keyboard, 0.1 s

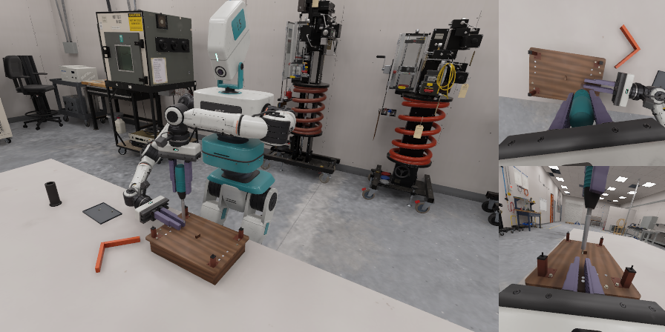R -235 609 829, 86 13 -50, -50 0 -87, 13. L -215 453 821, 0 100 -1, -97 0 24, 37. Base. Camera 687, 1 40 92, 100 -4 0

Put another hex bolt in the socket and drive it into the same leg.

R> a10 r2 w5 L> d12 f1 s1 x37
